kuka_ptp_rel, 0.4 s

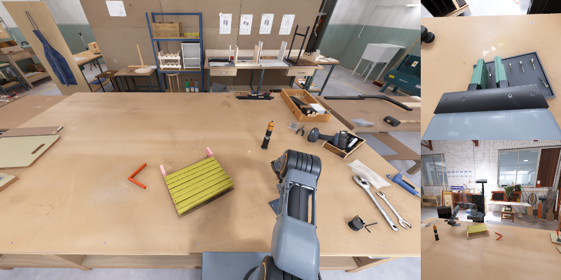R joints 21 66 77 -34 94 -22, 392 -242 801, -86 -26 -44, -28 96 0, 17. Torso joints 470. Base. Camera 25 167 1507, 76 1 -65, 1 -100 0

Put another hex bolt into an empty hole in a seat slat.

PTP_REL {A1 0.23, A2 1.01, A3 -1.01, A4 -0.19, A5 -0.08, A6 -0.11}
